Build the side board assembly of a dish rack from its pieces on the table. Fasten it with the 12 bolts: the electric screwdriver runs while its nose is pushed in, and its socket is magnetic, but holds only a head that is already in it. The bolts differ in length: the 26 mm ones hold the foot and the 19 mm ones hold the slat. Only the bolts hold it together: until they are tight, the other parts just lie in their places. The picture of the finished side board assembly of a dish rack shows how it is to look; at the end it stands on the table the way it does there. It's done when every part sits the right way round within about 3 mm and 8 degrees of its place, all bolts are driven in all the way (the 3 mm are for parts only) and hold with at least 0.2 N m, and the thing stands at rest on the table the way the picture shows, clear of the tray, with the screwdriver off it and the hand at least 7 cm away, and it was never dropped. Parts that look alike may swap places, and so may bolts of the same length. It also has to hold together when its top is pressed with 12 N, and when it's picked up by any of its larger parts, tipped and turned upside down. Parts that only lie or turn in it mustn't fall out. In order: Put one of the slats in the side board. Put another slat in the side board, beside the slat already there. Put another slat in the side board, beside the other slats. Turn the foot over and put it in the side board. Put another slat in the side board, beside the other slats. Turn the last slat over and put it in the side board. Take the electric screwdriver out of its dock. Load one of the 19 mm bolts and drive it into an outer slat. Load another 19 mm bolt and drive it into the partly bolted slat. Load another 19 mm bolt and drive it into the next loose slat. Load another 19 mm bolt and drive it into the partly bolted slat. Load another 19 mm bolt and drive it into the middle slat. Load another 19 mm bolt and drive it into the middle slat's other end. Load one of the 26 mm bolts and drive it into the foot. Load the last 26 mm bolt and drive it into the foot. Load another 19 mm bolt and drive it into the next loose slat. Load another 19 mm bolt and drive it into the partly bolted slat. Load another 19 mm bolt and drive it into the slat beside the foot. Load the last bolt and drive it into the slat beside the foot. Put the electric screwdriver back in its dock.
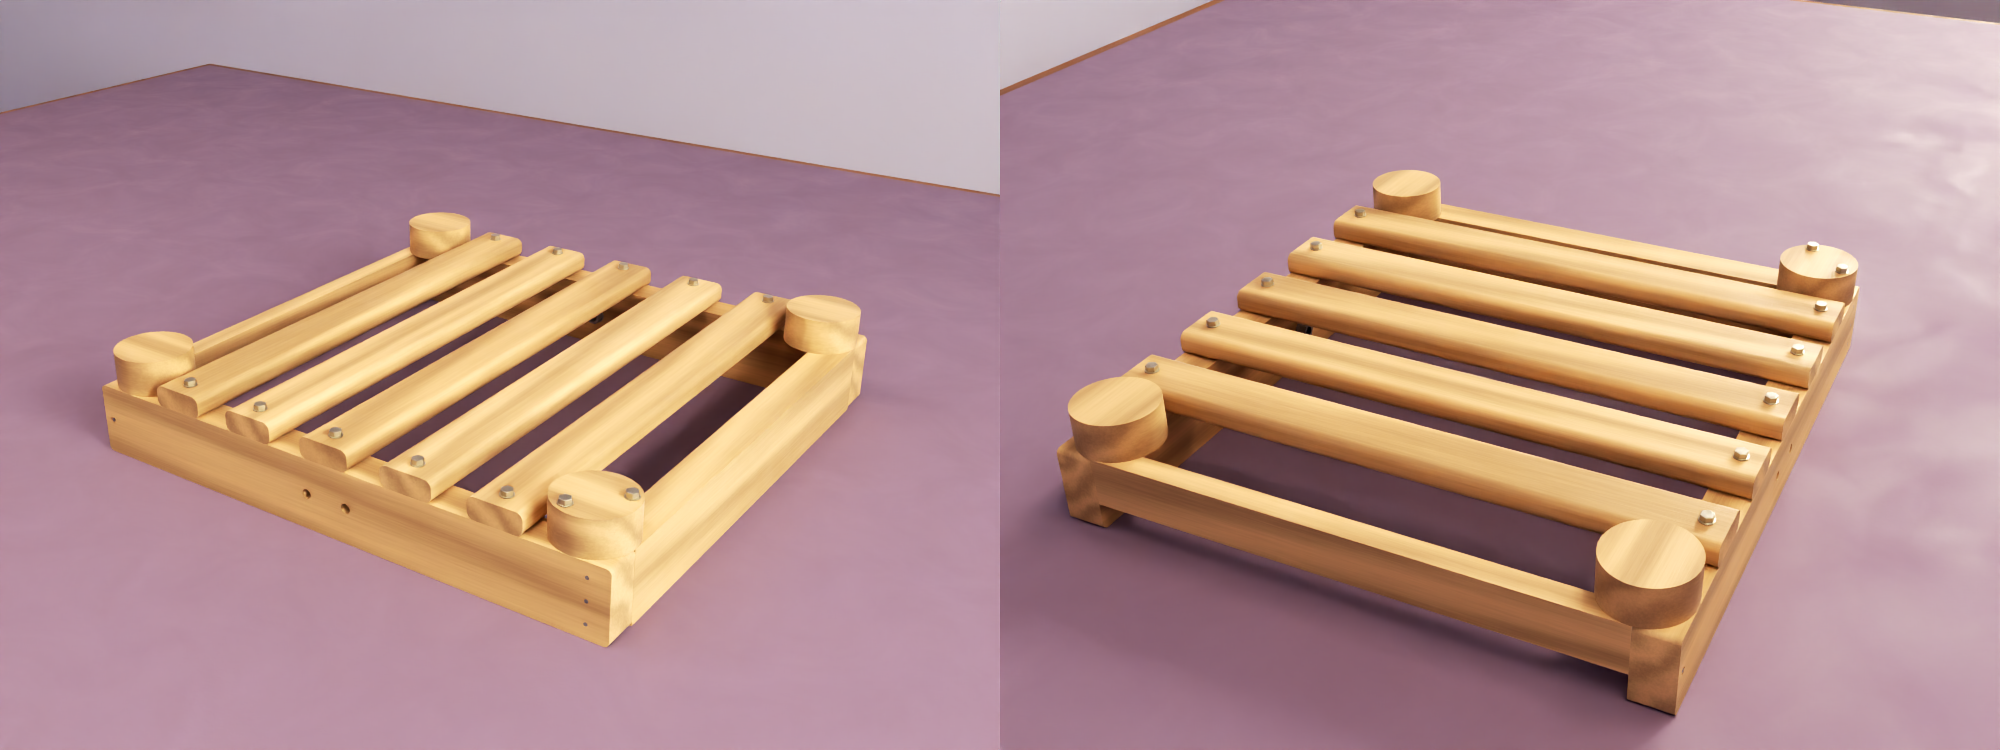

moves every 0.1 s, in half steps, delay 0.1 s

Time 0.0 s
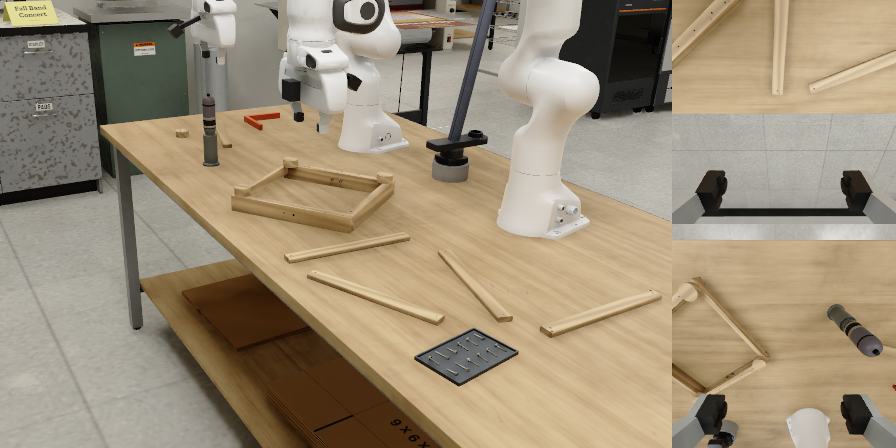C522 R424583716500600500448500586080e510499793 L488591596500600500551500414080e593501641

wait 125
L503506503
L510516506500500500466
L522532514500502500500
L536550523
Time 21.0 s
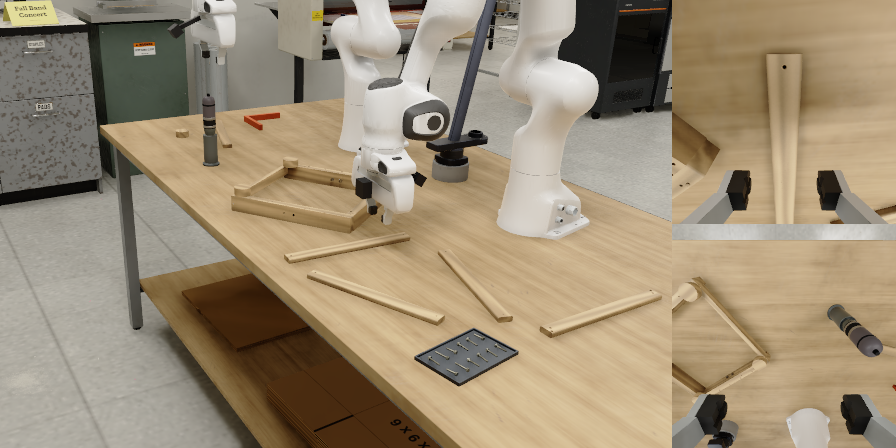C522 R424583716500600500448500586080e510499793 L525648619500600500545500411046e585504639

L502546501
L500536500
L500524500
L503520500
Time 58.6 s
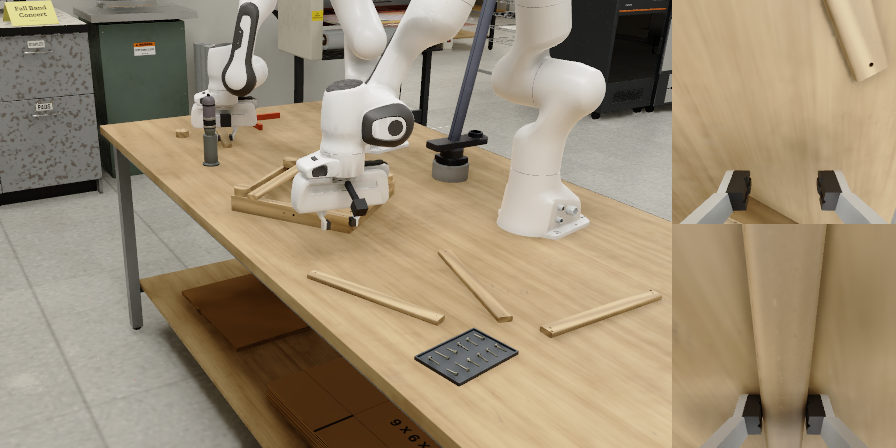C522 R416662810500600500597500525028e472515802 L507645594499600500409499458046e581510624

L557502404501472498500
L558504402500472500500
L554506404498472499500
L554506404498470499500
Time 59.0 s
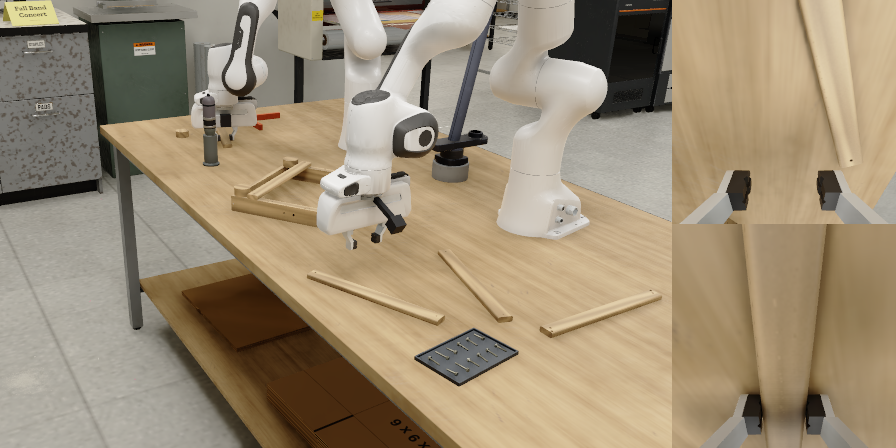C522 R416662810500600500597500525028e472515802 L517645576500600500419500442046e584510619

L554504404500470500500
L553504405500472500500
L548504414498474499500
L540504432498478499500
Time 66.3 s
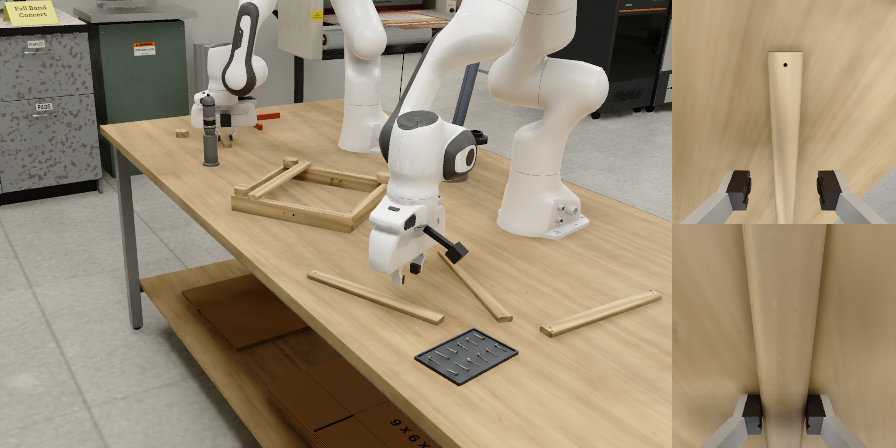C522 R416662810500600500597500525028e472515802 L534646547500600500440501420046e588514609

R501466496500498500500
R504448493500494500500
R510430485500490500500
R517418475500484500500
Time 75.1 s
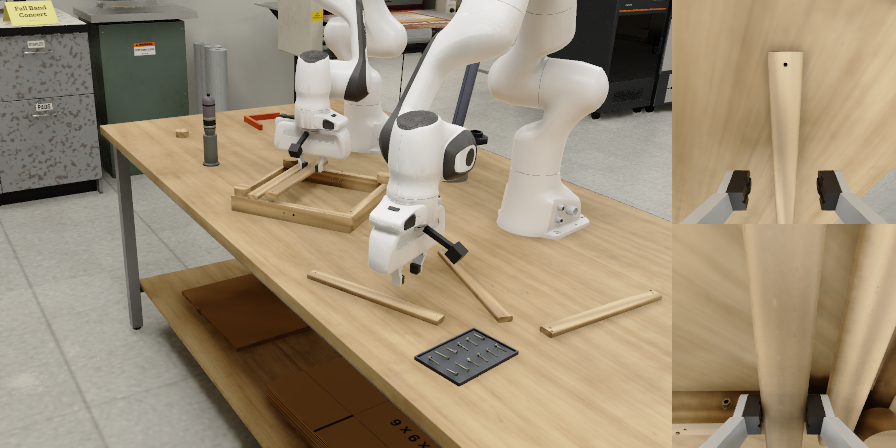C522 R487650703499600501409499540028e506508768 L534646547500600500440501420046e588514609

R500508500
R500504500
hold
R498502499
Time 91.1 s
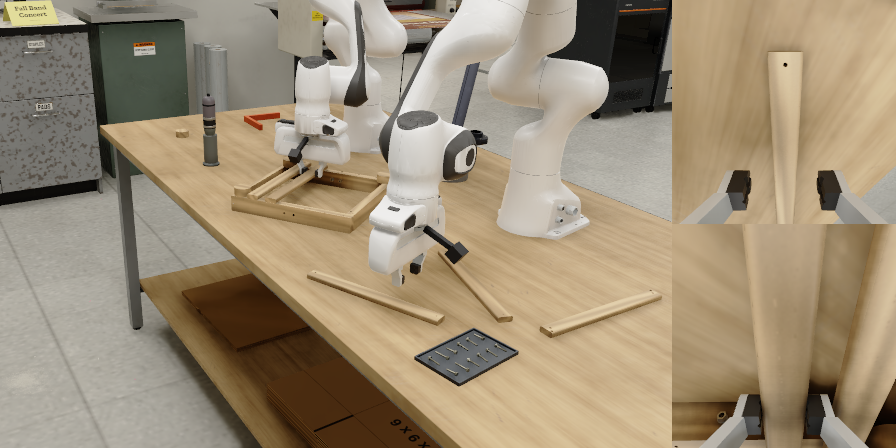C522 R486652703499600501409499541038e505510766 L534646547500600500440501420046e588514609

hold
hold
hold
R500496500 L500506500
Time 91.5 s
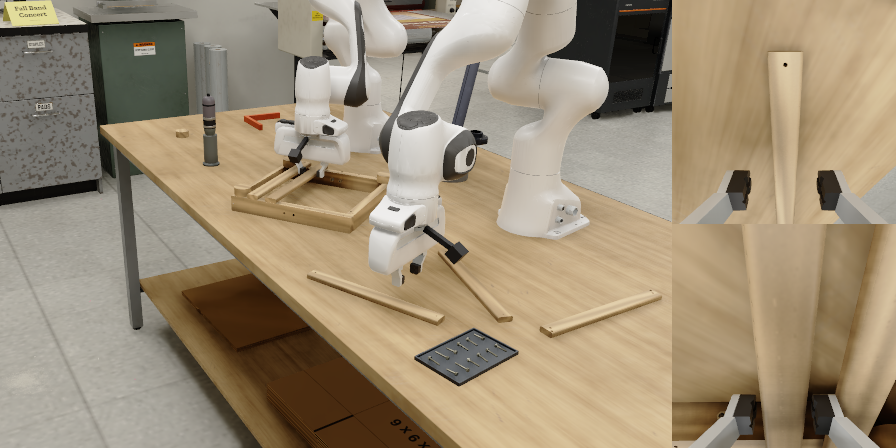C522 R486652703499600501409499541038e505510766 L534646547500600500440501420046e588514609

R500490500 L500516500
R500476500 L501530498
R497460503500502500500 L501540498
R489444509500508500520 L501544498
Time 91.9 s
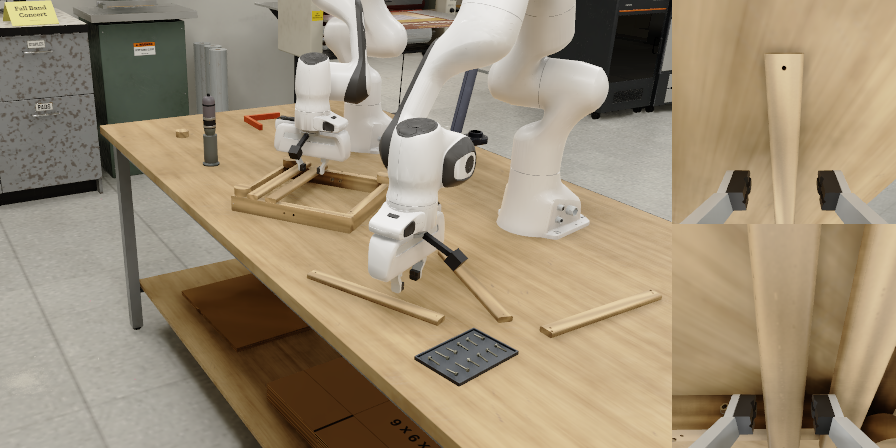C522 R486648703499600500409499541038e507507770 L534652546501600500440501420046e586517606

R480436523501516498500 L500538500
R469430536501526498500 L500528500
R457426547500536500500 L500522500
R447428558502544501500 L501516498
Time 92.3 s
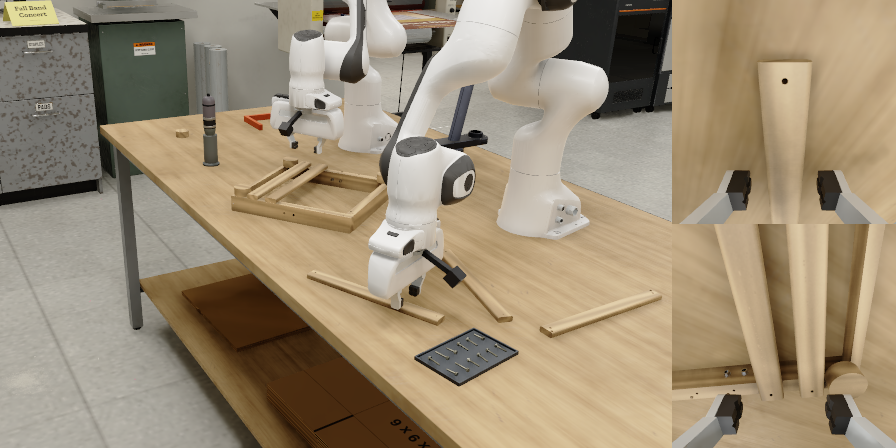C522 R482635709499600500415499553058e511502780 L534658546500600500440501420046e584521603

R445432563502546501500 L500514500
R440438567501548498500 L498510499
R437446570501552498500 L500508500
R433454574500556500500 L503506500
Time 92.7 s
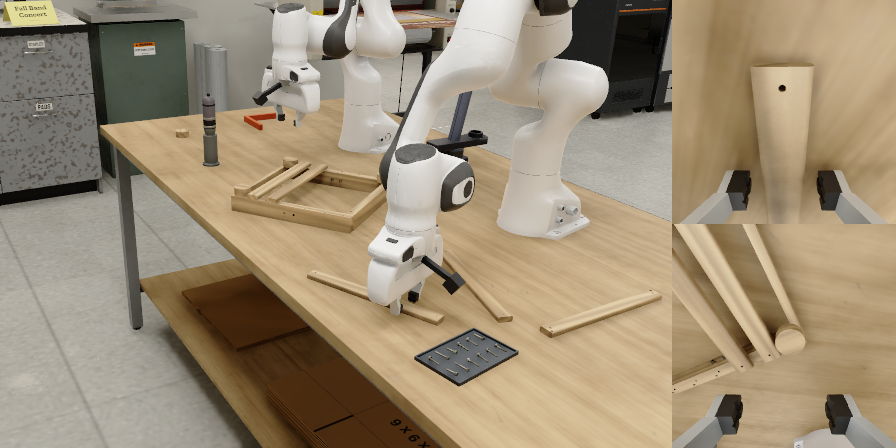C522 R468620724499600500442500582058e520497801 L534661546500600500440501420046e583523601

R432462576500556500500 L500504500
R429466576500558500500 L500504500500500500460
R428470577503560500500 L500502500500500500460
R426474582503560500500 L500500500500500500460
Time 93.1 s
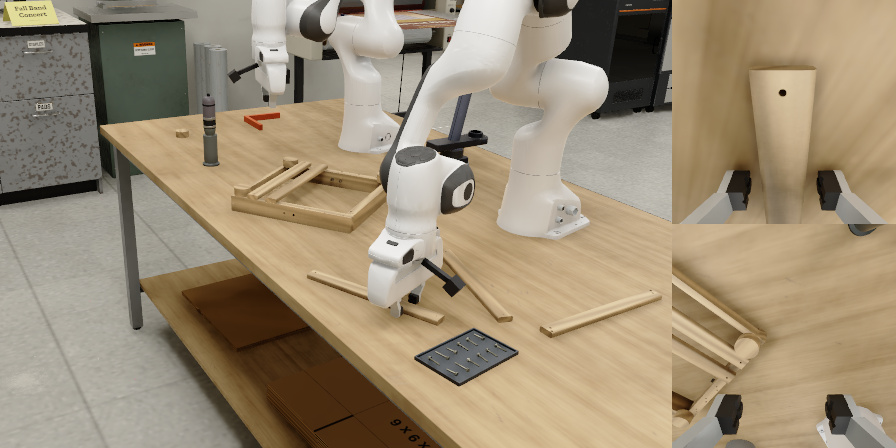C522 R455613738500600500476500597058e524497807 L534662546500600500440501420039e583523601

R425484583500560500500 L500500500500500500468
R425492583500560500500
R425500583502560501500
R425502580502560501500
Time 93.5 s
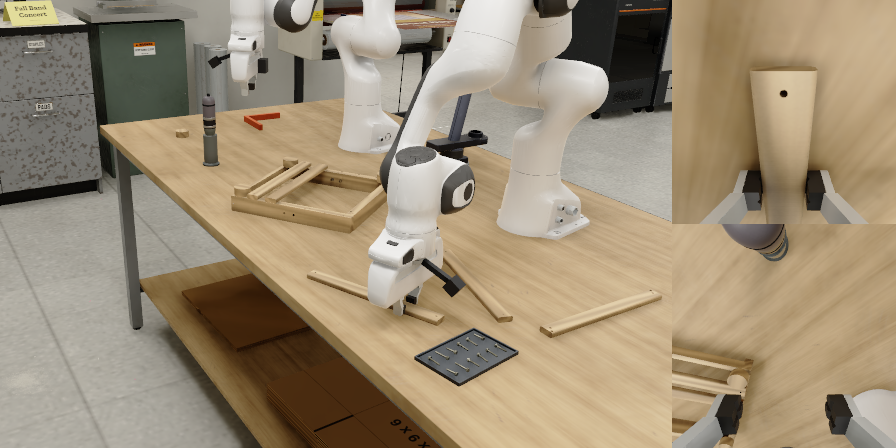C522 R440610755500600500519500598058e526497809 L534662546500600500440501420028e583523601

R424502582502562501500
R425506583500562500500
R425510583500560500500
R425516581502558501500
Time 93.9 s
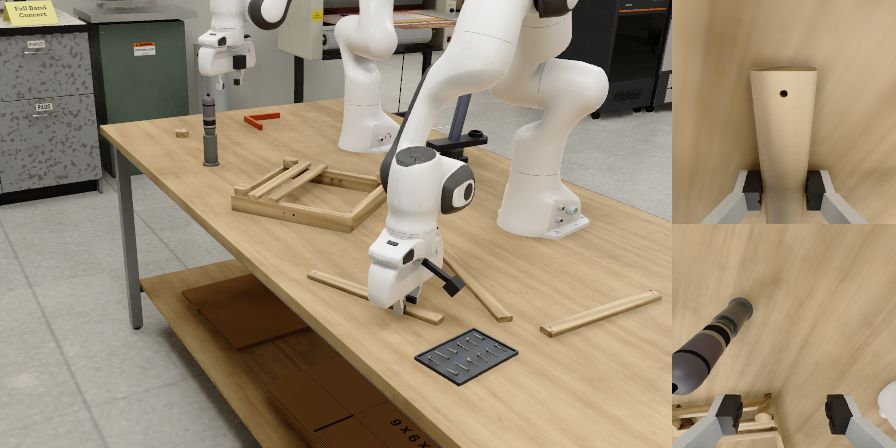C522 R424611772500600500560500580058e520497807 L534662546500600500440500420028e583523601

R426522579502558501500
R430528577502558501500
R432534579502556501500
R432540576500556500500
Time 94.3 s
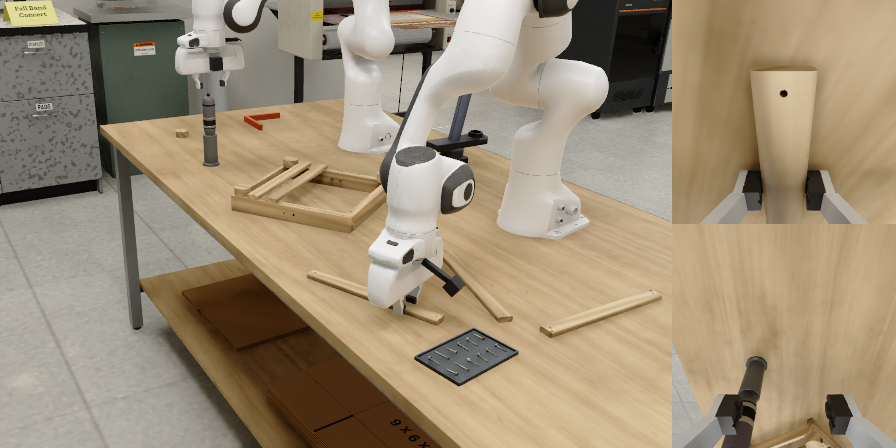C522 R408617790500600500590500543058e504499803 L534662546500600500440500420028e582523601

R433546574499554502500
R434552570500552503500
R440558567502550501500
R442564564502548501500
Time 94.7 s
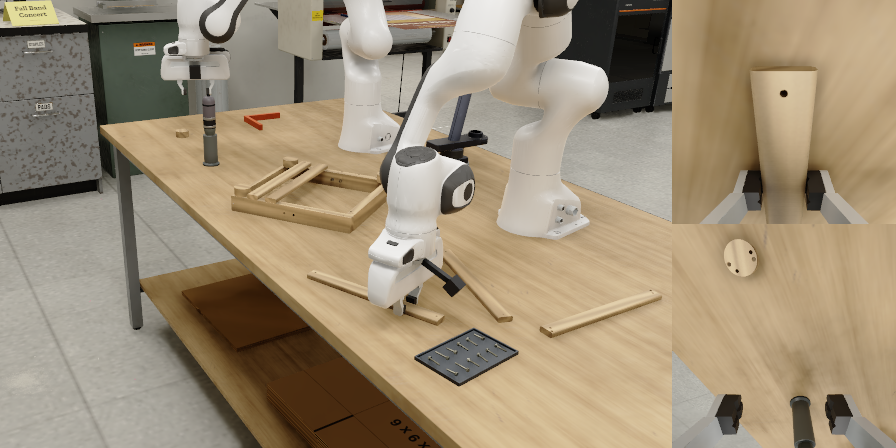C522 R396625803500600500599500510058e492503802 L534662546500600500440501420028e582523601

R445570561502544501500
R447572555502540501500
R454566550499536502500
R463552539500528503500
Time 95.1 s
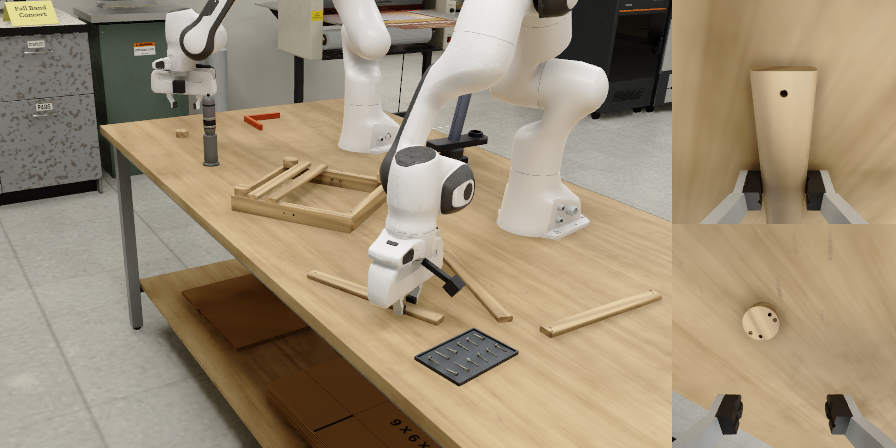C522 R384640816501600500598499479058e475513800 L534662546501600500440501420028e582523601

R476534527502520501500
R487520512502510501500
hold
hold
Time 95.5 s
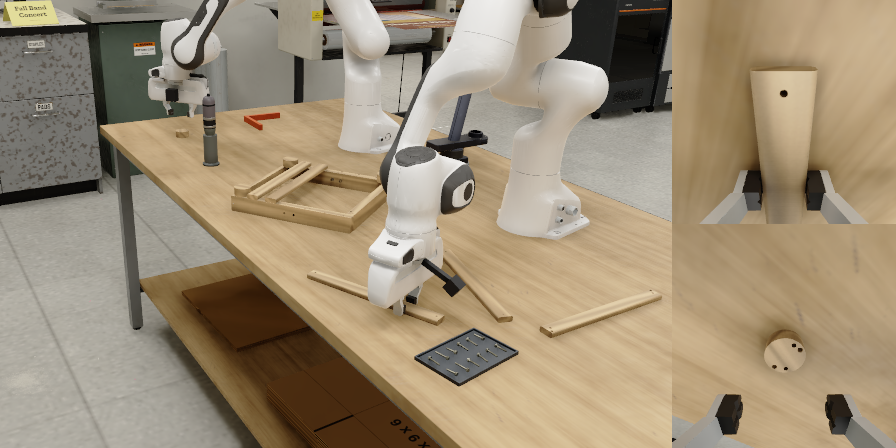C522 R380646821501600500594500466058e467519800 L534662546500600500440501420028e582523601

hold
R500500500500500500500
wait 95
L500494500
L500486500
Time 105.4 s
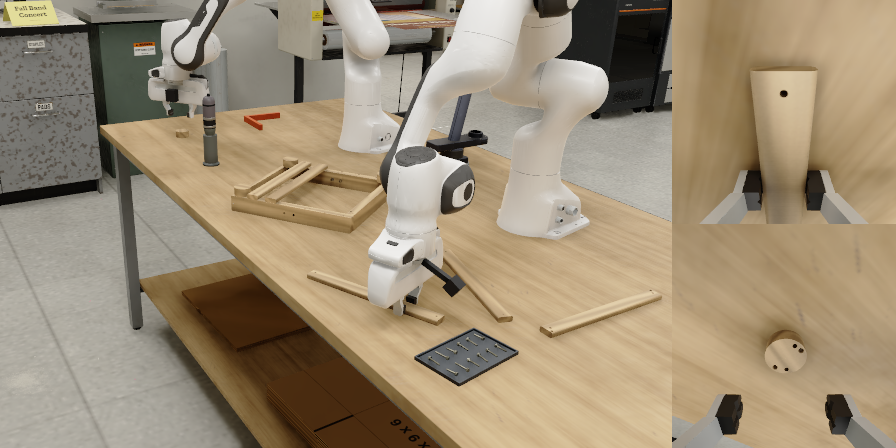C522 R380646821500600500594500466058e467519800 L534662546500600500440501420028e582523601

L498472506
L495462512500504500500
L488454526499510502500
L480454544500514500500
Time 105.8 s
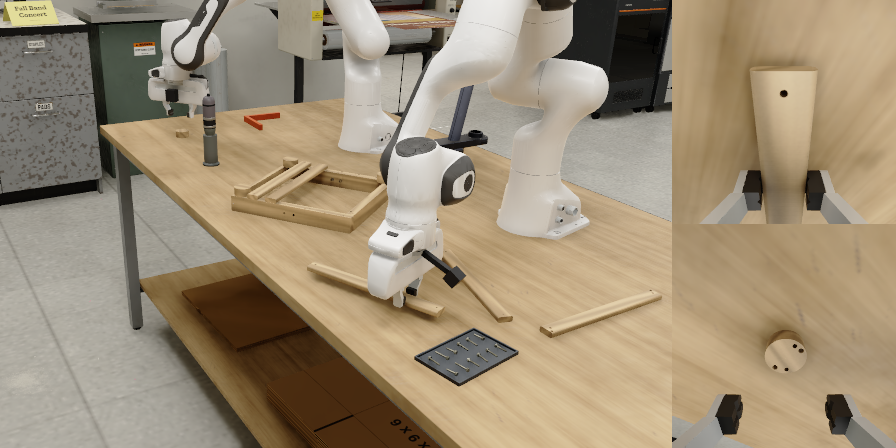C522 R380646821500600500594500466058e467519800 L534657547500600500439500420028e584520604

L471460567500520500500
L465464581501526498500
L461470591501530498500
L460472592500530500500
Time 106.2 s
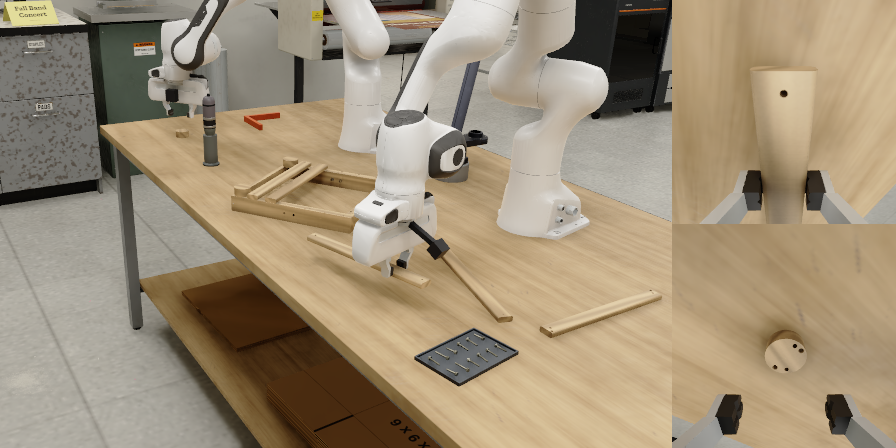C522 R380646821500600500594500466058e467519800 L527647562500600499427500432028e586511615

L459476597502530501500
L457478595503530500500
L458482594501532498500
L460482595500532500500
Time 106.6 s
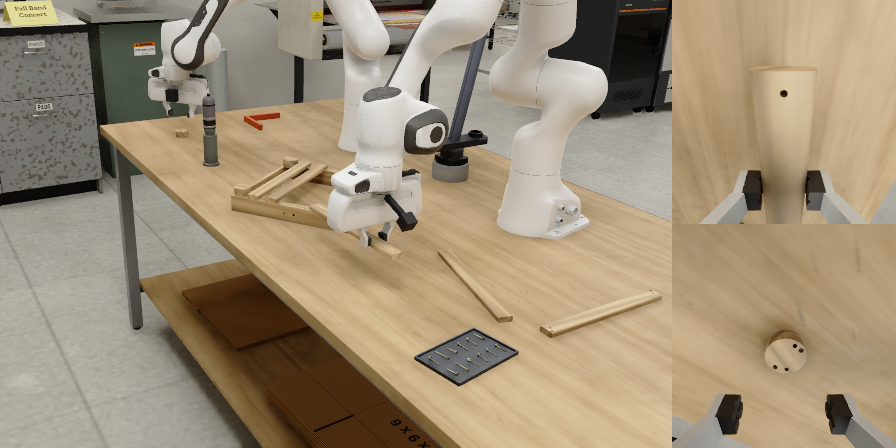C522 R380646821500600500594500466058e467519800 L520643580500600500415500447028e587508622

L459484597502532501500
L457488598502532501500
L459490597501530498500
L457490598500532500500
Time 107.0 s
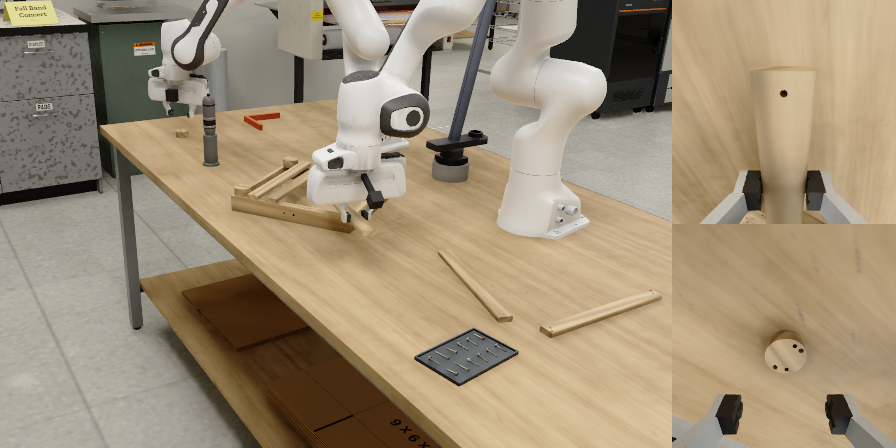C522 R380646821500600500594500466058e467519800 L510639602500600499404500472028e586506631

L457490598500532500500
L459494599502532501500
L459496599502532501500
L459500599502532501500
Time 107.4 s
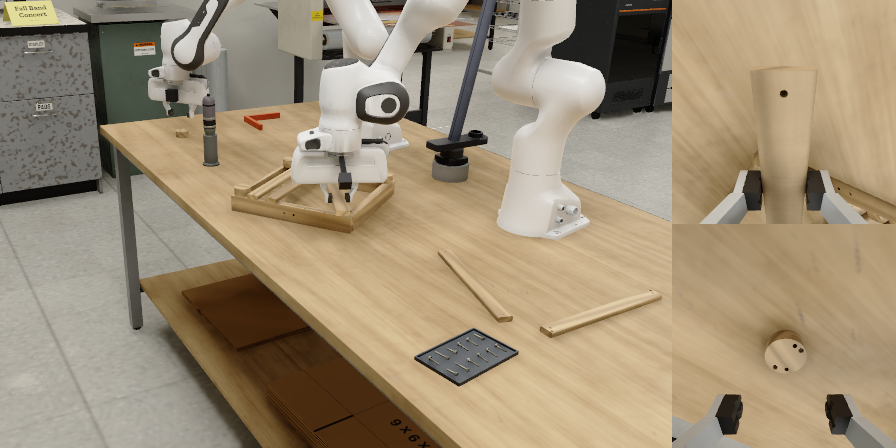C522 R380646821500600500594500466058e467519800 L502638621500600499400500492028e584505634

L456500600500532500500
L456504600501532498500
L457508598501530498500
L459510597502530501500
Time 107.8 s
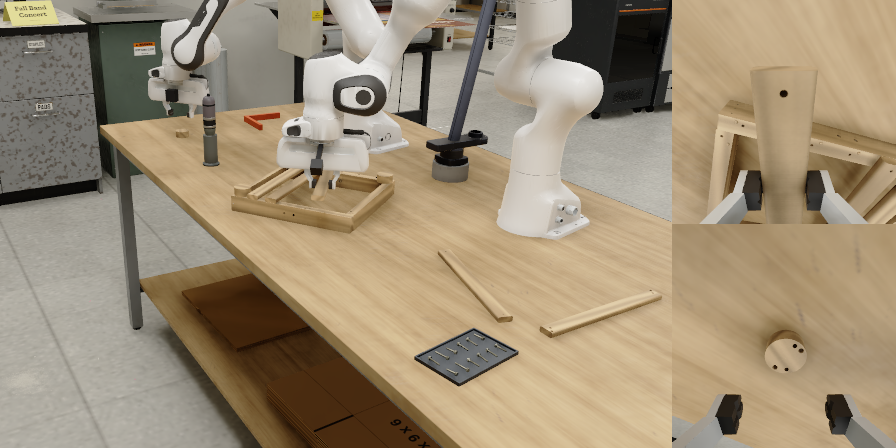C522 R380646821500600500594500466058e467519800 L493638641501600499401501515028e578508637

L461512588500528503500
L466512576502526501500
L476512556502518501500
L484508537502512501500
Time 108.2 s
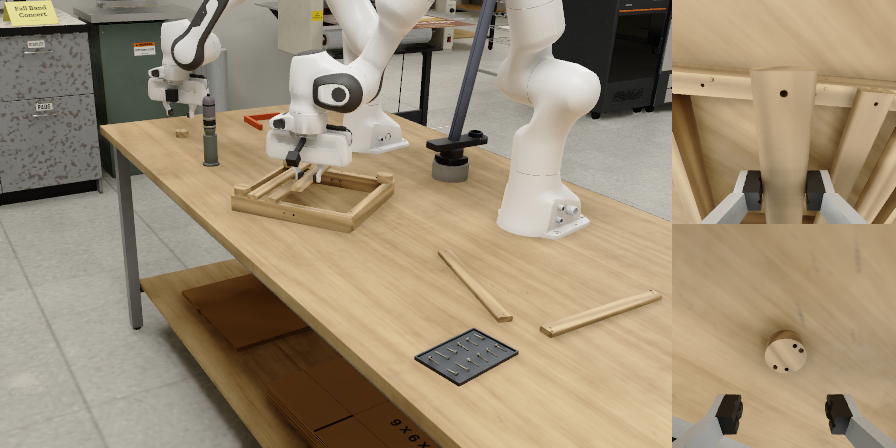C522 R380646821500600500594500466058e467519800 L485640660500600499406501535028e570512638

L491504519
L496500507500502500500
hold
hold
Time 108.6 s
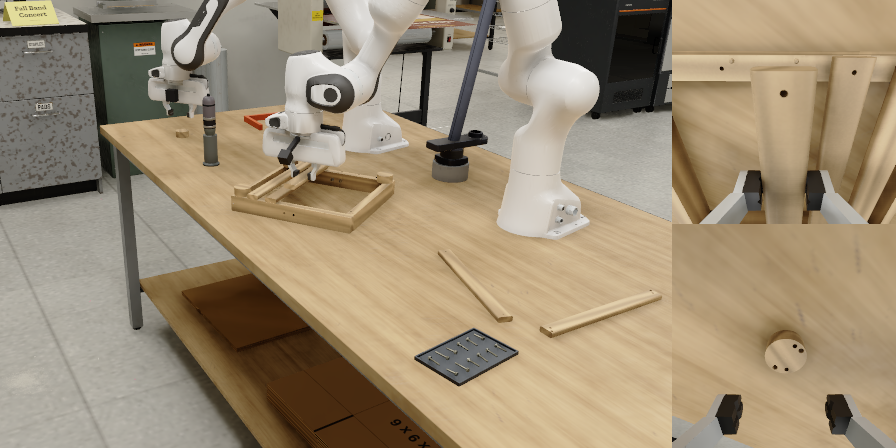C522 R380646821500600500594500466058e467519800 L483642665500600499409500541028e567514639

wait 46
L500502500
L498510499
L498520499
L500532500498500499500
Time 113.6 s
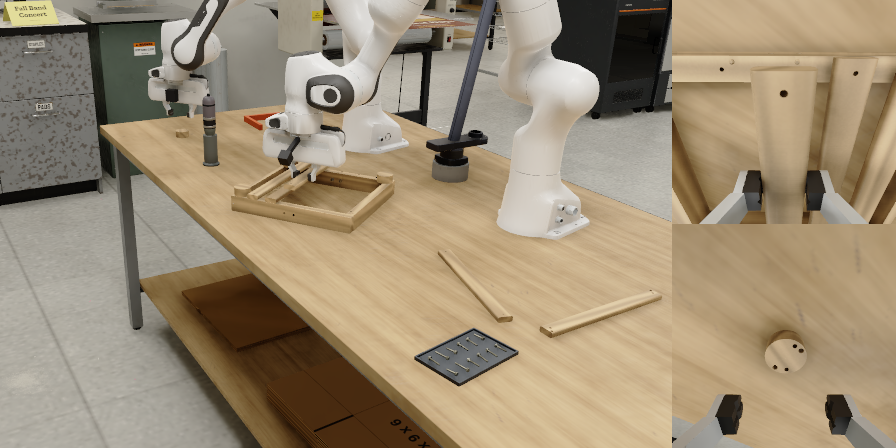C522 R380646821500600500594500466058e467519800 L483643665500600499409500540028e565515638

L500534500
L499530502
L498520499
L502514501
